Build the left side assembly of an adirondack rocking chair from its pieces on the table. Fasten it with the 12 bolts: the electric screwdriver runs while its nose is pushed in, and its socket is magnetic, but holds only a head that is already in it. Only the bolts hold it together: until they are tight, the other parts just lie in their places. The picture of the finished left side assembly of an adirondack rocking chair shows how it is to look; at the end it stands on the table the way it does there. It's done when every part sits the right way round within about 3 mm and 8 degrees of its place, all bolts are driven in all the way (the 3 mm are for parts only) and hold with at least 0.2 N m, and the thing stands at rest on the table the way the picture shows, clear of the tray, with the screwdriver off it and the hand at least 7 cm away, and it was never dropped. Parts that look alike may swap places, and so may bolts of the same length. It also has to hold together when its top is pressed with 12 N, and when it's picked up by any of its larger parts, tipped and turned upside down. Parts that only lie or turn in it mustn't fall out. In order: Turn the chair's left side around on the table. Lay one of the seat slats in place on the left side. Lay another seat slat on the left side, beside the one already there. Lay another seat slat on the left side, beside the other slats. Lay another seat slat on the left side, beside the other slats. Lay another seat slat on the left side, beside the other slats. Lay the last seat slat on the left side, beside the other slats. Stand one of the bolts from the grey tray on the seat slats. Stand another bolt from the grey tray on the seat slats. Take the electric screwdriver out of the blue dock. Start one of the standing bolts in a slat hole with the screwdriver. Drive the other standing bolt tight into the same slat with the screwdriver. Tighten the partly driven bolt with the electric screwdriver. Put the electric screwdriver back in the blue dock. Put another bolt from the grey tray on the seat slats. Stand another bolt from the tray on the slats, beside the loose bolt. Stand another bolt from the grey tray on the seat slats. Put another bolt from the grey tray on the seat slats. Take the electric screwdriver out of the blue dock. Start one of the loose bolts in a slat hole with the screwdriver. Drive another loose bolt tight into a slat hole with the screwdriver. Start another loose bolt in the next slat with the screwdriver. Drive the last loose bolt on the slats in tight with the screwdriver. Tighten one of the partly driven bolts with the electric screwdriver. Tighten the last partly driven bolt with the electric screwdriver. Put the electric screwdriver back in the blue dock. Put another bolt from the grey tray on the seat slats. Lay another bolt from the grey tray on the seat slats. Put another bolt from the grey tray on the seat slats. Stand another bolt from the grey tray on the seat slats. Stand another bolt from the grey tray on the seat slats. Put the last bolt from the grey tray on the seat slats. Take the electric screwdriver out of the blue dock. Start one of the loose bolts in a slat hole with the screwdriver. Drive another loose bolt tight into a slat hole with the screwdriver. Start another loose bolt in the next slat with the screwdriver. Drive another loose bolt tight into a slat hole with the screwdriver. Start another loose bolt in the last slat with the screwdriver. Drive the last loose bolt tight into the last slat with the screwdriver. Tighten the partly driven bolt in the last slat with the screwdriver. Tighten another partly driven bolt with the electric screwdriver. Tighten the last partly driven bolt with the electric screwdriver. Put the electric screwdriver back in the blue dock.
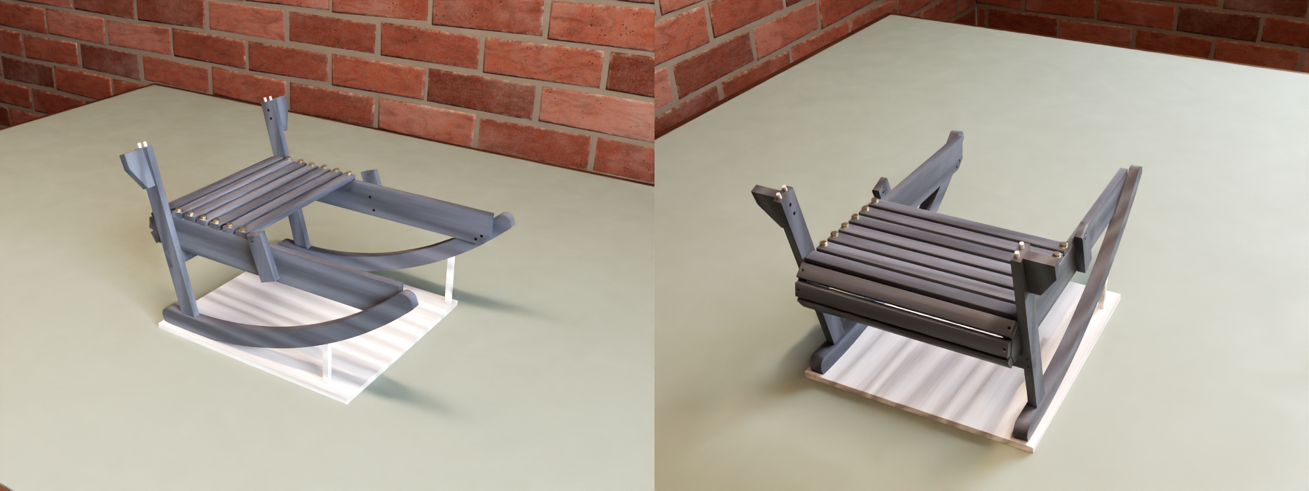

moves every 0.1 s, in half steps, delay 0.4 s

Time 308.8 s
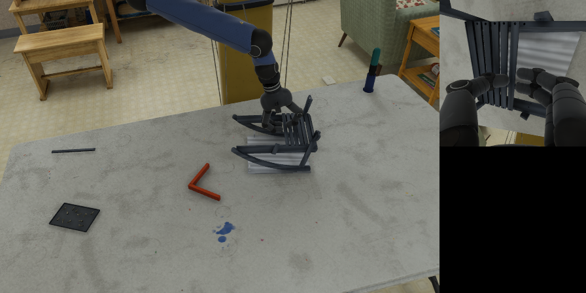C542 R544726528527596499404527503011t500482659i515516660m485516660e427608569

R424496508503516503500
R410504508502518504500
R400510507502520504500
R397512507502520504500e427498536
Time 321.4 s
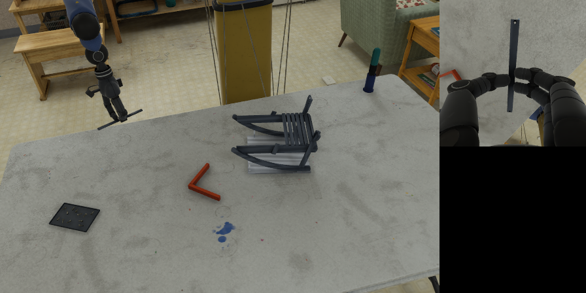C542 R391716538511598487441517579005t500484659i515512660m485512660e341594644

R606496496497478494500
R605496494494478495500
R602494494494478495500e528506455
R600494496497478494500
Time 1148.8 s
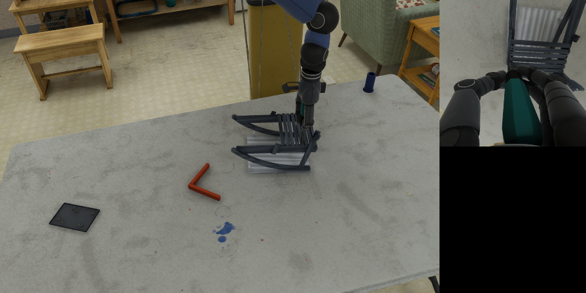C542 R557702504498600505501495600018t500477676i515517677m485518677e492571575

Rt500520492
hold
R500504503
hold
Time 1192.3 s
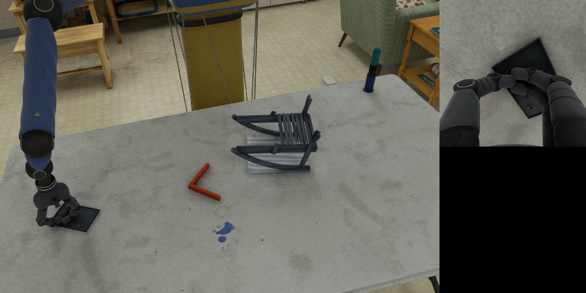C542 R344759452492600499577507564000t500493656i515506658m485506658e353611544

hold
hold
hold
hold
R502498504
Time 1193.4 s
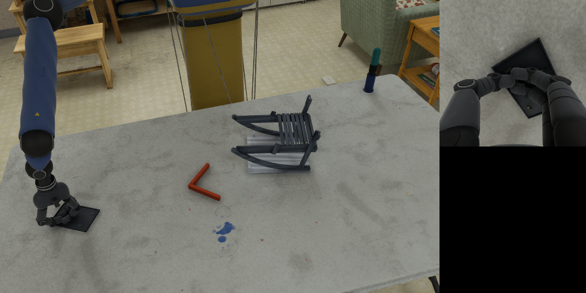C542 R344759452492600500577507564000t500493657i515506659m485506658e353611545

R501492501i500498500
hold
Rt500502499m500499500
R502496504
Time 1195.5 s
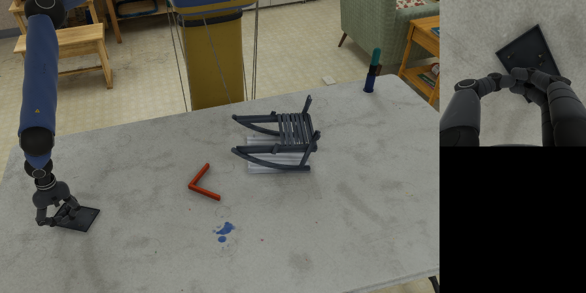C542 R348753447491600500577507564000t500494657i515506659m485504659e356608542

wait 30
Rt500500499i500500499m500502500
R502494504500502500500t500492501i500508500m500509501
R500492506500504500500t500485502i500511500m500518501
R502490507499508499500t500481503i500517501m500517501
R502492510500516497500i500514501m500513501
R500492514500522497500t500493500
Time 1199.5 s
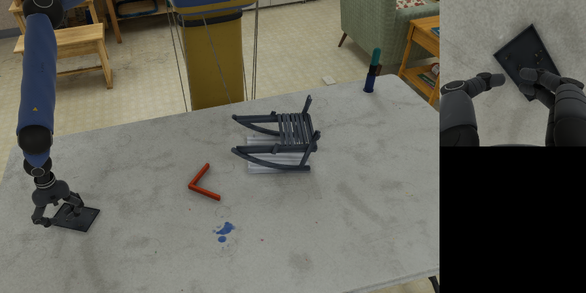C542 R348752448493600500581506558024t500475660i515522660m485522660e354608543

R501496520500536494500
R501496520500536494500
R503496520500538494500
R503496523500536494500
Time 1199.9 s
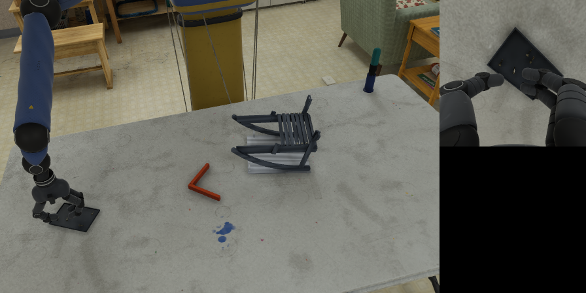C542 R348752452496600501594503534030t500473659i515526660m485525660e351608545

R503498523498536496500
R503496520498536496500
R502496518497536494500
R502496518497536494500
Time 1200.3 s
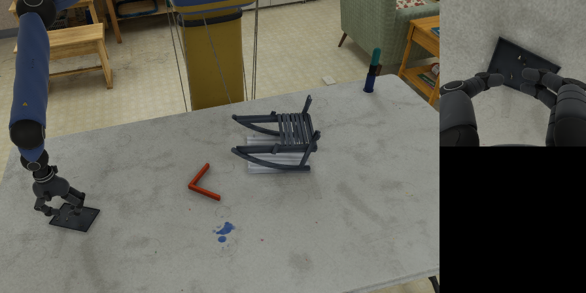C542 R348752455501600501600499507030t500473659i515526660m485525660e346610549

R501496520497536494500
R503498520498534496500e482508516
R502498518498530496500
R503494511498524496500
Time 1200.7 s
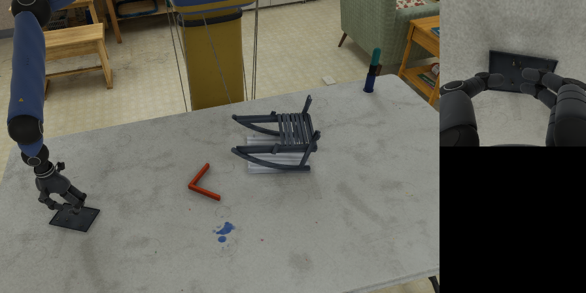C542 R349752459504600499598496479030t500473659i515526660m485525660e338611555

R500496511498520496500
R503496508499512499500
R500496508499506499500
hold
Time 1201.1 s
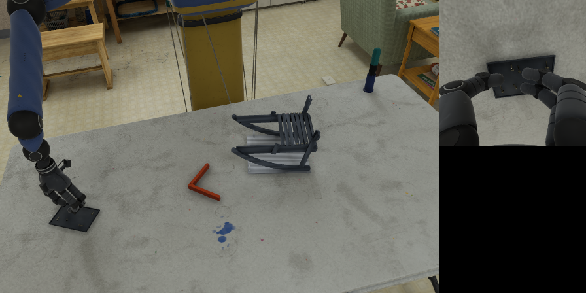C542 R349752463506600496590492456030t500473659i515526660m485525660e332612560

R500496503500502500500
hold
hold
R503496503
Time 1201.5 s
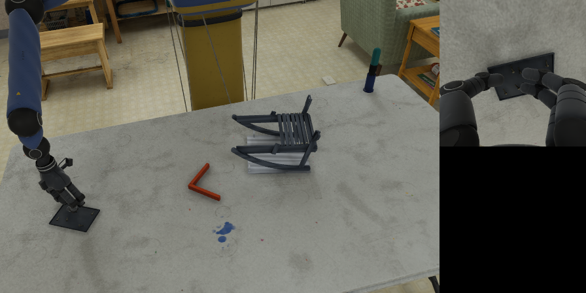C542 R349752464508600494586491449030t500473659i515526660m485525660e329612563

hold
hold
hold
hold
hold
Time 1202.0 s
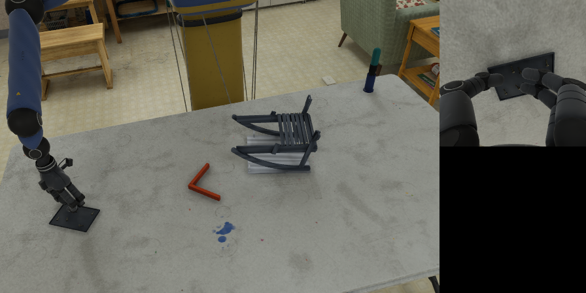C542 R349752464507600495585491449030t500473659i515526660m485525660e329612563

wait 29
Rt500505500i500497500m500497500
R501498501500496500500t500513500i500489500m500489500
R501500501500492500500t500508500i500491500m500492500
R504502501500488500500t500501498i500499499m500499499
R504504501500484500500t500502497i500499498m500499498
R503504500499480501500t500505497i500497498m500497498
R503504500499480501500
R504504501499484499500m500497499
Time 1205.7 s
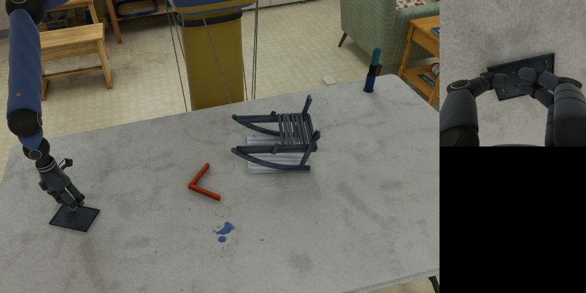C542 R349752463508600495587491451013t500482659i515518660m485518660e330612563

R504502501499490499500t500502500i500497500m500497500
R503498503500494500500t500502500
Rt500502500i500498500m500498500
Rt500503500i500498500m500497500
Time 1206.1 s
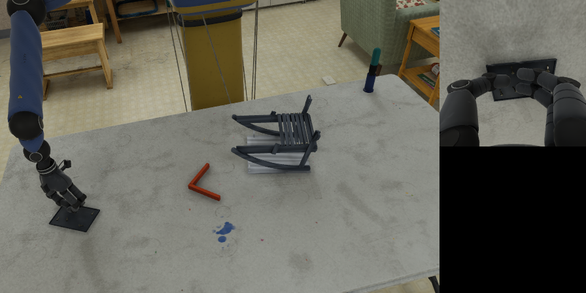C542 R349754463508600496593491464008t500485656i515516658m485516658e331613561

Ri500498500
Rt500502500i500498500m500498500
Rt500496503i500501502m500502502
R500498503m500502502
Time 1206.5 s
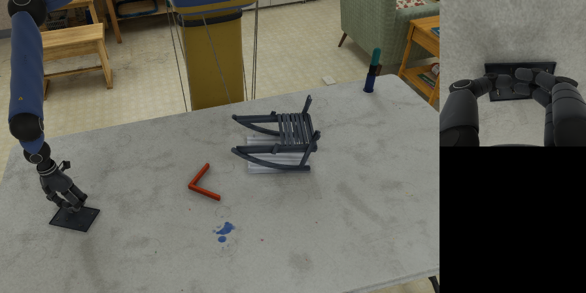C542 R350755463509600496594490469003t500487656i515513658m485513658e332613561

R500502503t500496502
R503506503
R503510503
R500510503
R500508503
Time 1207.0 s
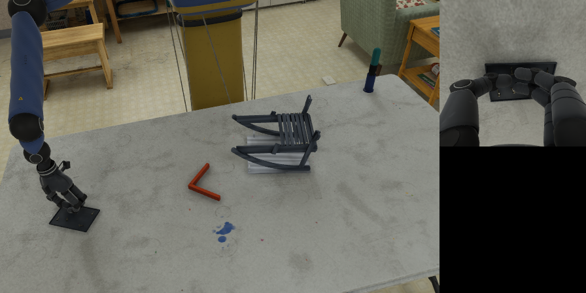C542 R350755463509600496594490469004t500486658i515512660m485513660e332613561

R503504503
R504502504
hold
R503502503
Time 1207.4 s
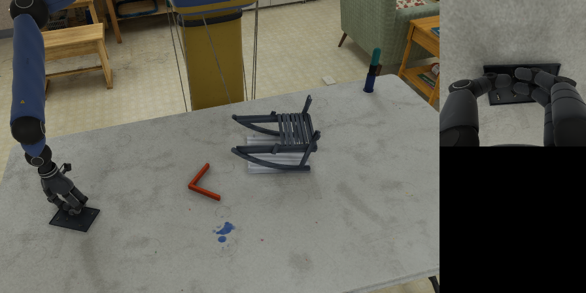C542 R350758463509600496594490469005t500485659i515513660m485513660e333615560

Ri500501501
hold
hold
Rt500499502i500502501
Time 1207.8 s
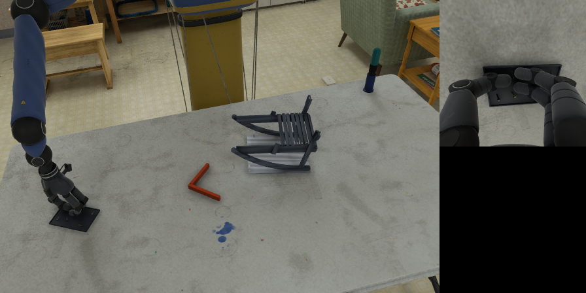C542 R350758463509600496594490469004t500486658i515512659m485513660e334615560

Ri500502502
hold
Rt500501501i500499501m500498500
Rt500504501i500496501m500495500
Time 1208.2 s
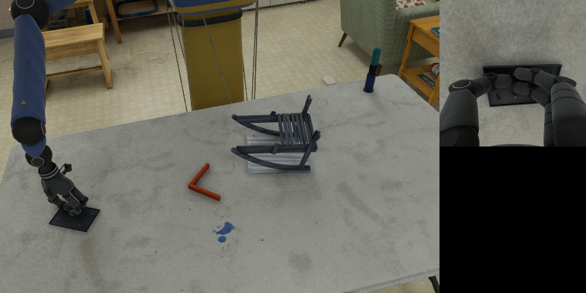C542 R350759463509600496594490468004t500486658i515512659m485513660e334616560

Ri500496501
R503502503t500504501i500496501m500496500
Rt500499500i500499499m500499499
Rt500501499i500497498m500497498
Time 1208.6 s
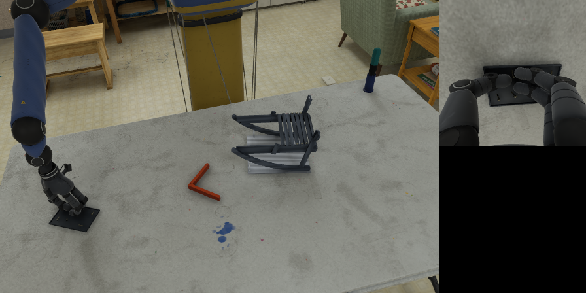C542 R350758463509600496594491468002t500487658i515512659m485512660e334615560

Rt500503498i500496498m500496498
Rt500504498m500496498
Rt500504499
hold
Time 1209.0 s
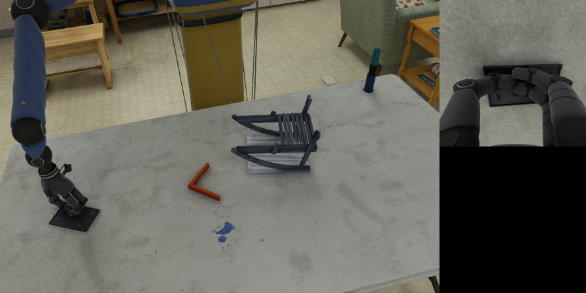C542 R350759463509600496594491468000t500491657i515508660m485508660e334616560

Ri500497499
Rt500501500i500499500m500498500
hold
hold
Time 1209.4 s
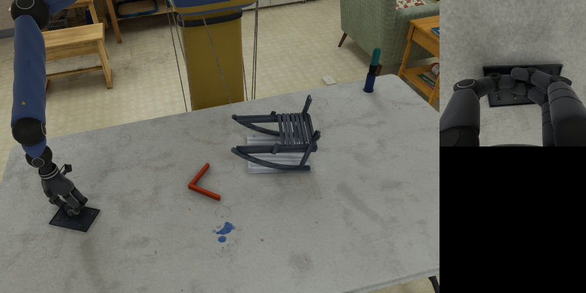C542 R350759463509600496594490468000t500493656i515506658m485505658e334616560

Rt500502500i500499500m500497499
Rt500502499
Rt500503499i500498500
Rt500502499
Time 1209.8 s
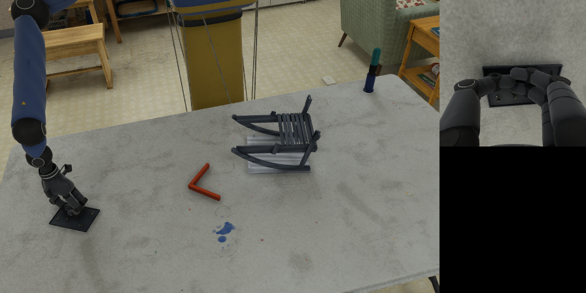C542 R350759463509600496594490468000t500493656i515505658m485506659e334616560

hold
R503496503i500499500
R503492503
R503488503t500502500
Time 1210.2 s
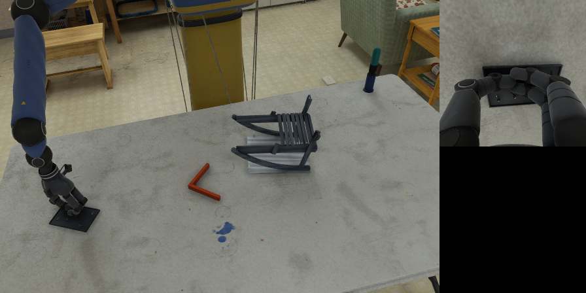C542 R350759463509600496594490468000t500494657i515504658m485506659e334616560

R500486503m500498499
R500484503t500501500
R500486503i500501500m500499499
R501490501
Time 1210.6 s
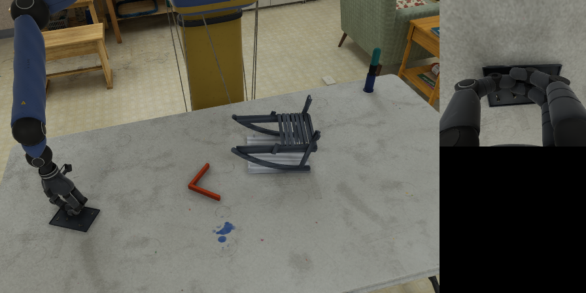C542 R350759463509600496594490469000t500494657i515504659m485506659e334616560

Ri500500499m500498499
Ri500499500
R502496504t500502499
hold
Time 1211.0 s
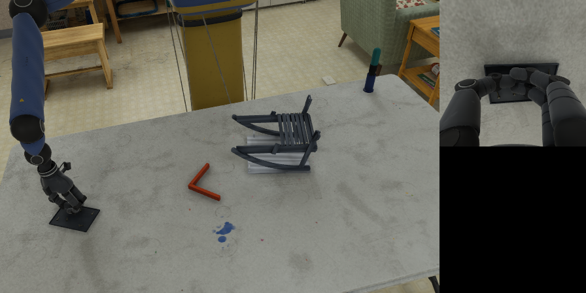C542 R350756463509600496594490469000t500494657i515504659m485506660e333614561

Rt500501499
hold
hold
hold
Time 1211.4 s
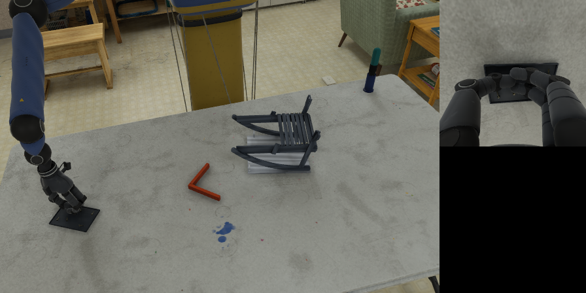C542 R350756463509600496594490469000t500494657i515504659m485506660e333614560

R507494504500502500500t500503498i500499499m500497498
R516492509
R532490516500504500500m500496498e506498497
R549488521500504500500i500498499
R569484529500506503500
R583486537501506501500
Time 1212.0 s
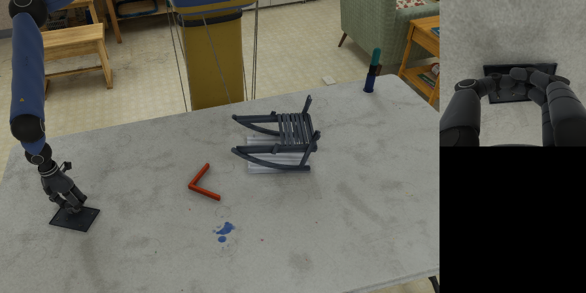C542 R350756463509600496594490468000t500494657i515504659m485506659e333614561

R592482540501506501500m500497499
R592480540501508501500e505500494
R596478541503508500500t500502499i500499500
R596478544503508500500
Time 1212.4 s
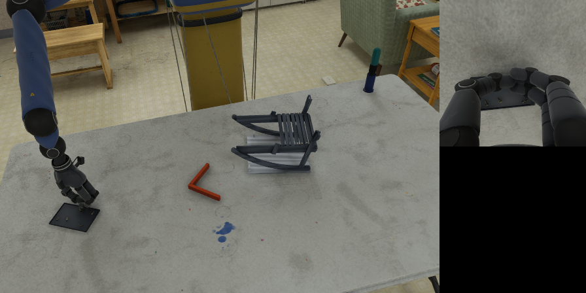C542 R363754468508600496593491464000t500494657i515504659m485505659e331612562

R599478544501508501500m500498499
R599478544501508501500e521506484
R600478542501508499500i500500499
R599478541503508500500
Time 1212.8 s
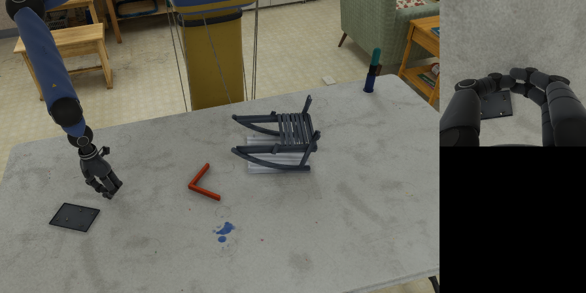C542 R381751475507600496591492459000t500494657i515504659m485505660e330612562

R595482543503508500500e532510475
R596482541501508501500
R592480543501508501500i500499500
R592478540501508501500
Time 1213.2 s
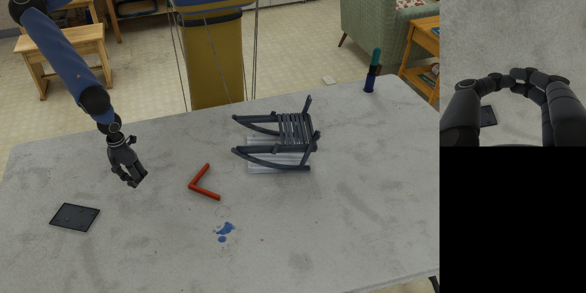C542 R405746485506600496588493453000t500494657i515504659m485506660e333613560

R592478540503508500500e544510470
R593476541503508500500
R595476543501508501500
R597480543501508501500
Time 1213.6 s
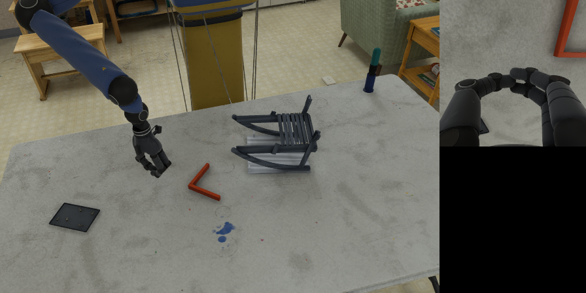C542 R423743492505600496585494448000t500494657i515504659m485506660e340615555

R599480544501508501500e564510467
R596480544501508501500e570496461
R596480541501508501500e575480455
R600482542501508501500e582476454
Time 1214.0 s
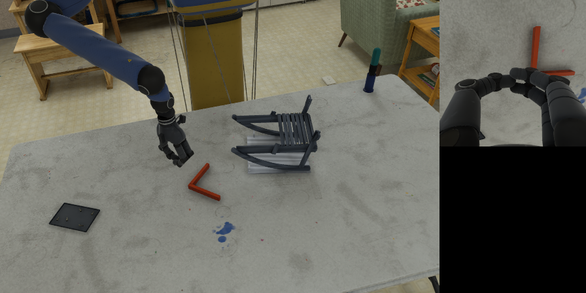C542 R443738500504600497582495443000t500494657i515504659m485506660e349617548

R599478541501508501500e586470455
R594480540501508501500e584480464
R596480541503508500500e590474464
R597482543503508500500e595476466
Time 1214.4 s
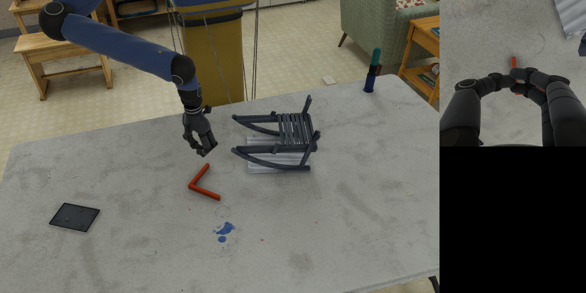C542 R467734510503600498577496437000t500494657i515504659m485506660e364616540

R597482543501508501500e598478472
R599480544501508501500e604468474
R599478544501508501500
R595478545501508501500e593496489
